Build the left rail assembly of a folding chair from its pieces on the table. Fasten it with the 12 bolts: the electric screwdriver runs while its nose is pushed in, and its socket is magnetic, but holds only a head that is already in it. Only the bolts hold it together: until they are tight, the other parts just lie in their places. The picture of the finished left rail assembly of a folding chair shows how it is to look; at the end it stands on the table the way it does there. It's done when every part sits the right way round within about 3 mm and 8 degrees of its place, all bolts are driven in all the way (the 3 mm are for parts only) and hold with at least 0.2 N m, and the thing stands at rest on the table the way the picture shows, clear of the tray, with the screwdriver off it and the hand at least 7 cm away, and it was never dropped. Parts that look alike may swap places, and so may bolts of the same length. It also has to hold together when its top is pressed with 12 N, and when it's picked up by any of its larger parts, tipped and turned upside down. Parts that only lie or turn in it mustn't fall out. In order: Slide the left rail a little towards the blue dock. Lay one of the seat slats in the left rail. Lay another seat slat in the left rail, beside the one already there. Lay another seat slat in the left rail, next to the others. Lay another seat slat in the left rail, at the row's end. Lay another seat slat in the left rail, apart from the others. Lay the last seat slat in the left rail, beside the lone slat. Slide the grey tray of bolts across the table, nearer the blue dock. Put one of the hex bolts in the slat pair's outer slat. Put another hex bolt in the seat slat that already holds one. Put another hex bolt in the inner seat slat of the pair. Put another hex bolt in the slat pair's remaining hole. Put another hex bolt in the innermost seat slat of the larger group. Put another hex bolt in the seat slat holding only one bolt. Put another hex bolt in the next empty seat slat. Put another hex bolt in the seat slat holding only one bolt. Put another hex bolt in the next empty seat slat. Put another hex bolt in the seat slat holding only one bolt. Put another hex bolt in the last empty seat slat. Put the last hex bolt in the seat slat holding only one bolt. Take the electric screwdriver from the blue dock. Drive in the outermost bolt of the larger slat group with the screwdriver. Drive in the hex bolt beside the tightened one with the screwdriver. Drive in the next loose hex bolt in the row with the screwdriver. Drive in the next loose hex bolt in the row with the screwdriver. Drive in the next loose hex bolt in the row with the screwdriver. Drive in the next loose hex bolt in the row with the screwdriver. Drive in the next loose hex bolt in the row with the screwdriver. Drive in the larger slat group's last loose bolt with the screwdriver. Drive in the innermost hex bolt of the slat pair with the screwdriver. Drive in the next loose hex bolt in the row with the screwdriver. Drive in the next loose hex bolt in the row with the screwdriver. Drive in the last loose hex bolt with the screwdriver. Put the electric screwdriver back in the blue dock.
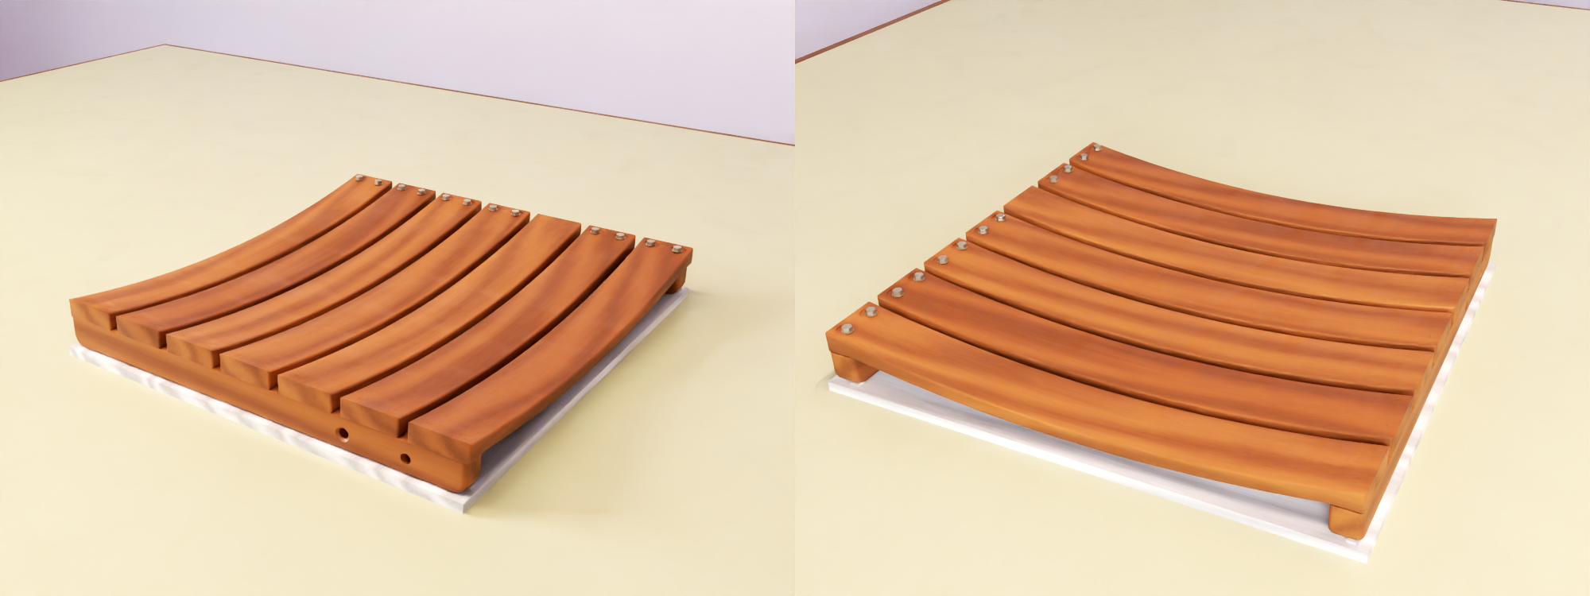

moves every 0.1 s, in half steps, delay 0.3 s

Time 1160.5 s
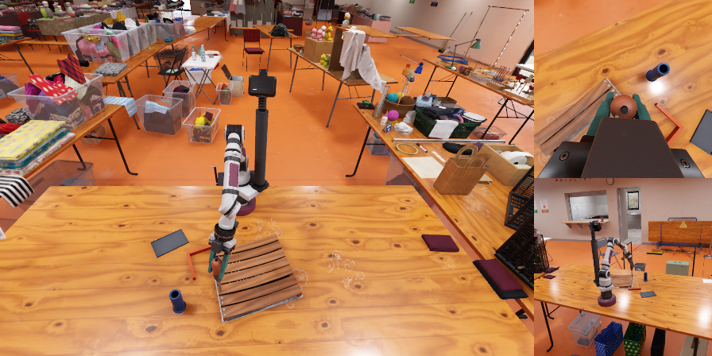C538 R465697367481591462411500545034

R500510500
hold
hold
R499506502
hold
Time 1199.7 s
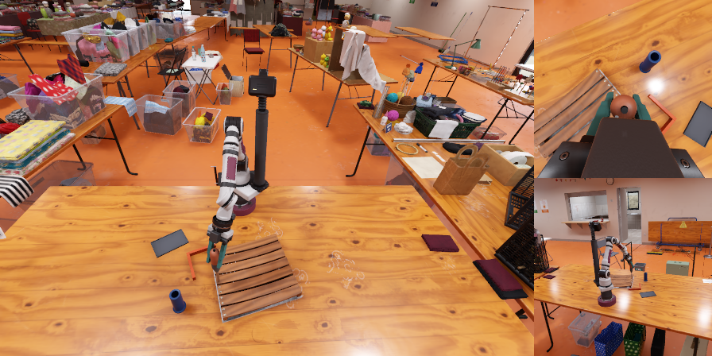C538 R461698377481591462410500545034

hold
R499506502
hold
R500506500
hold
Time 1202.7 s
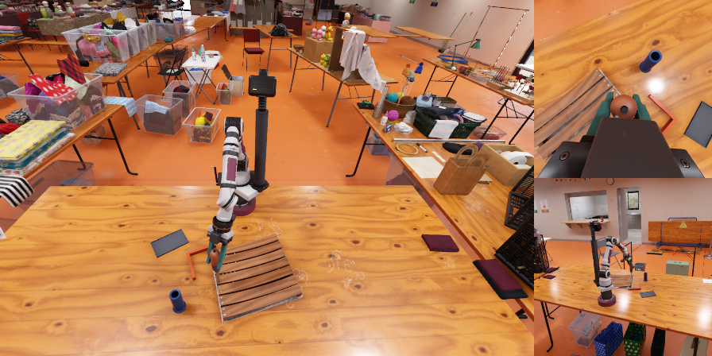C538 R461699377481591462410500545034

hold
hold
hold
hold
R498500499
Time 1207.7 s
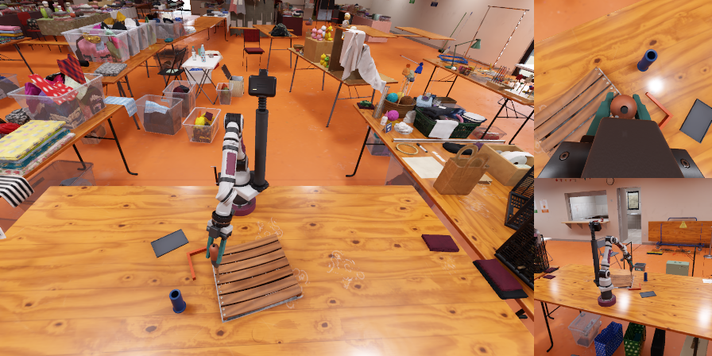C538 R460695381481591462410500544034

hold
R499498502
hold
hold
hold
hold
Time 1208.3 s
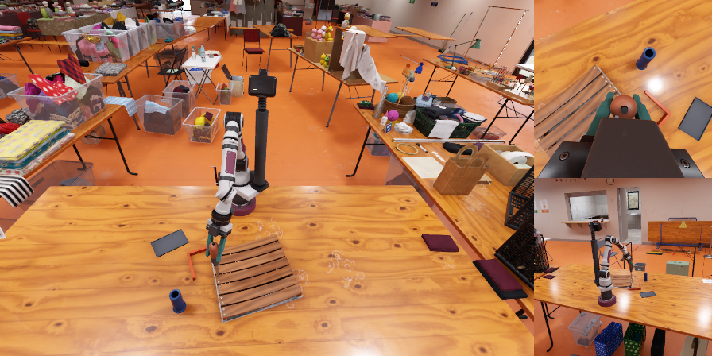C538 R460695382481591463411500545034

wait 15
R500500500
hold
R500502500
R500504500
R498506499
R498504499
R499504502
R499506502
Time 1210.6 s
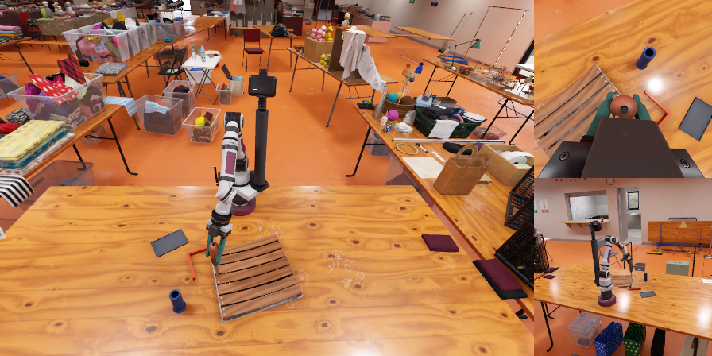C538 R460696382481591463411500545034

hold
hold
hold
R499498502
R499496502
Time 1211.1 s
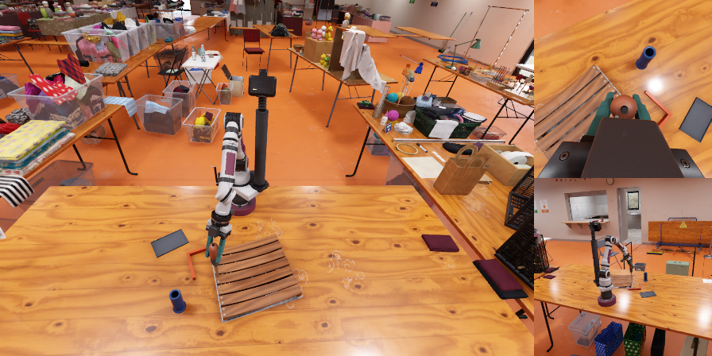C538 R459697382481591462411500545034

hold
hold
hold
hold
hold
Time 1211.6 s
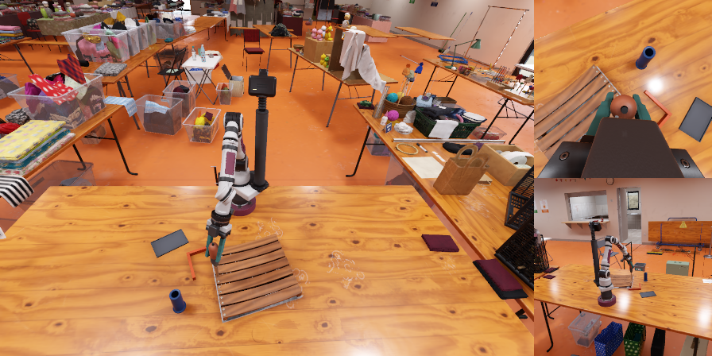C538 R459697382481591463411500545034

R500502500
R500504500
R500506500
R499508502
R500508500
R500508500
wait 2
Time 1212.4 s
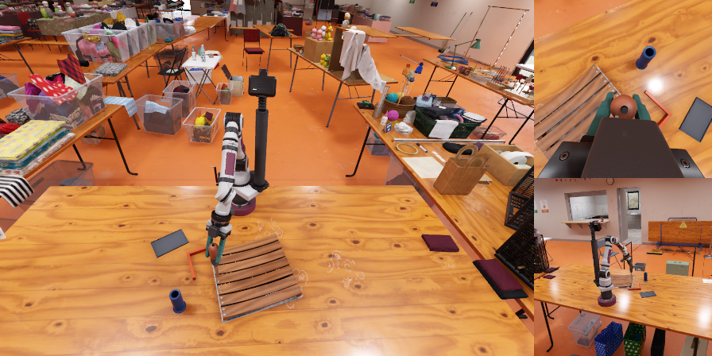C538 R459697382481591462411500545034

hold
hold
R502506501
hold
R500506500
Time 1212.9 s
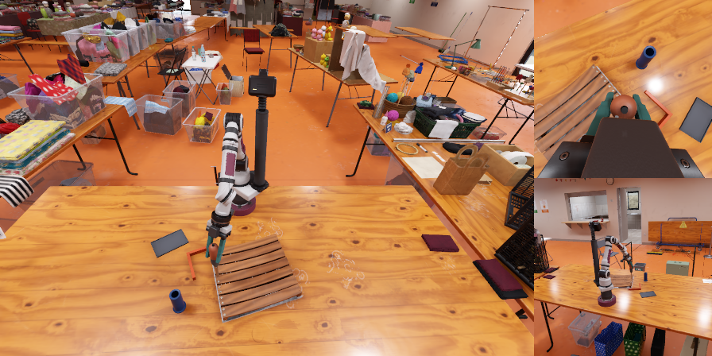C538 R459697382481591463411500545034

hold
hold
hold
R500506500
hold
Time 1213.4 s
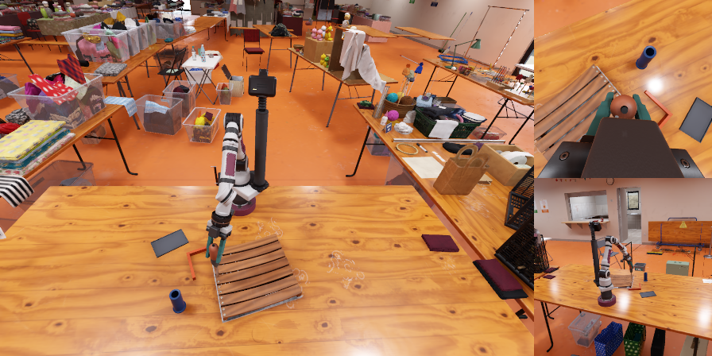C538 R460698382481591463410500545034

hold
hold
hold
hold
hold
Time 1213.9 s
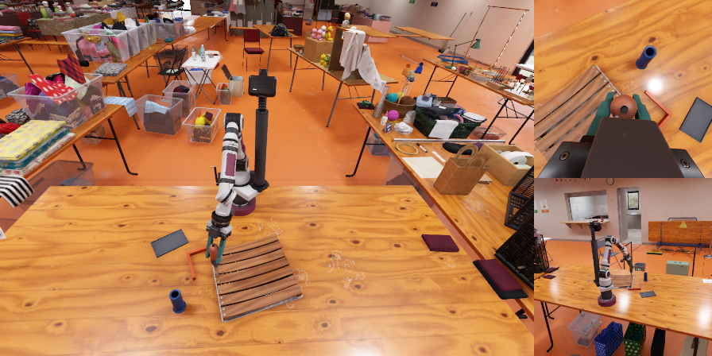C538 R460698382481591463410500545034

hold
hold
hold
hold
hold
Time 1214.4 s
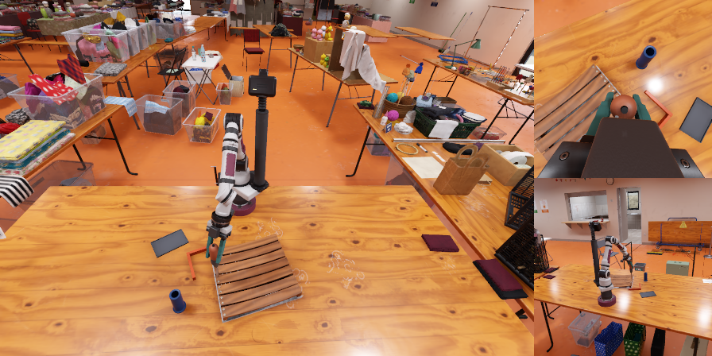C538 R460698382481591463410500545034

R499506502
hold
hold
R500506500
hold
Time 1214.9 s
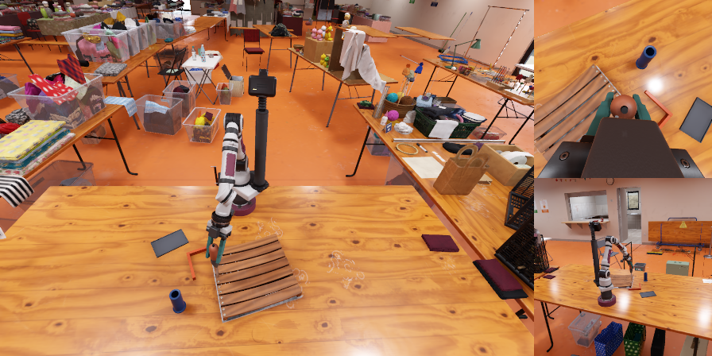C538 R459698382481591463410500545034

hold
R499506502
hold
hold
R500506500
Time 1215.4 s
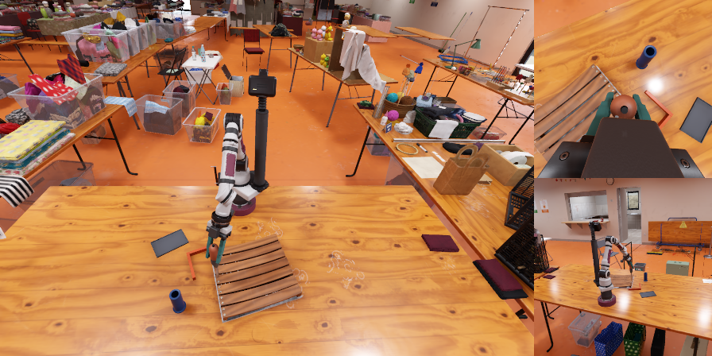C538 R459698382481591463411500545034

hold
R499508502
hold
hold
hold
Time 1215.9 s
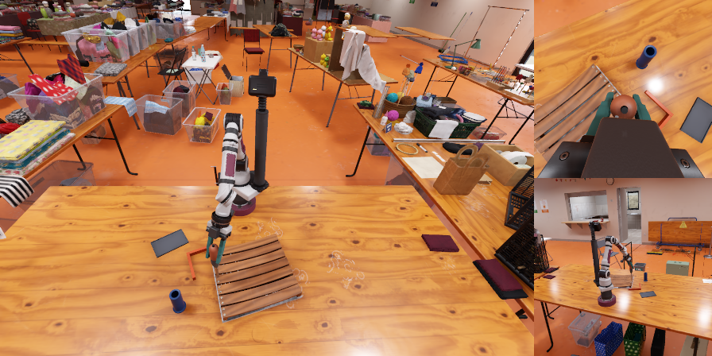C538 R459698382481591463411500545034

R500508500
hold
hold
hold
hold
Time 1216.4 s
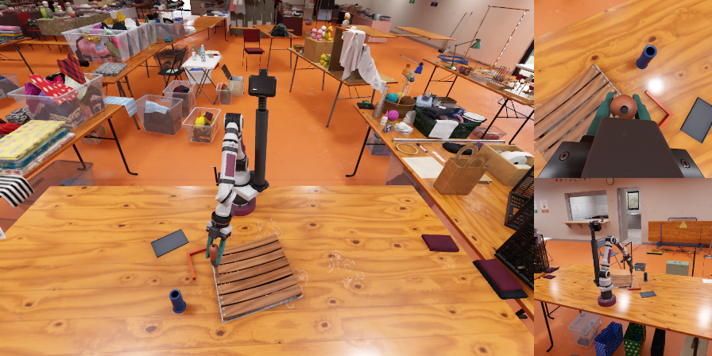C538 R459699382481591462411500545034

hold
R499508502
hold
hold
R500506500
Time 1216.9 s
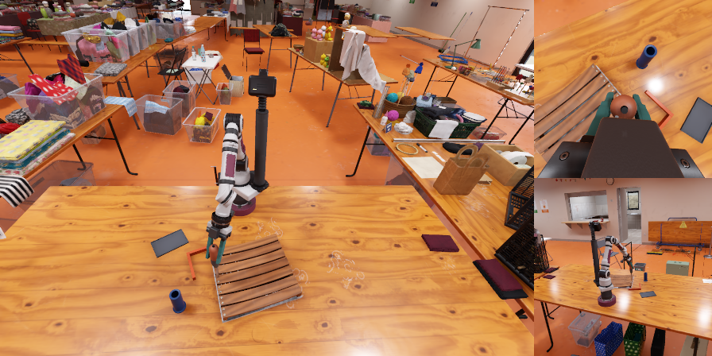C538 R459699382481591463410500545034

hold
R499508502
hold
hold
hold
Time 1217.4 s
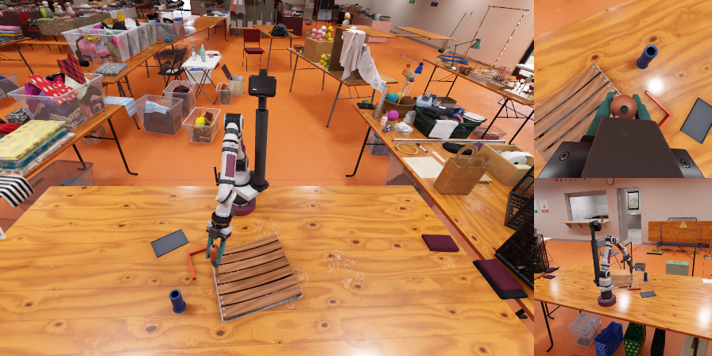C538 R460699382482591462410500544034

R500508500
hold
hold
R499504502
R500496500
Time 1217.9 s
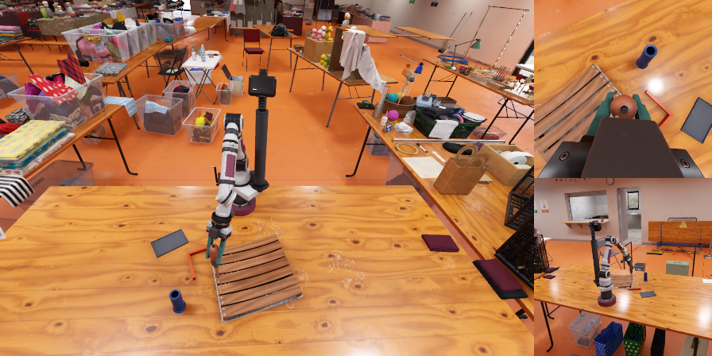C538 R459699382481591462410500545034

R500494500
hold
hold
hold
hold
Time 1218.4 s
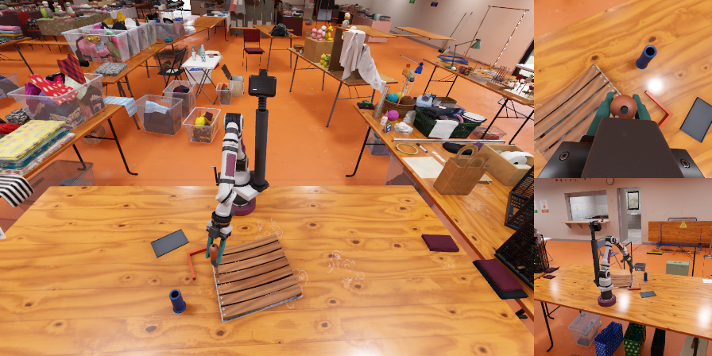C538 R460698382481591463411500545034

hold
R498500499
R496500499
hold
R498496499
R499494502
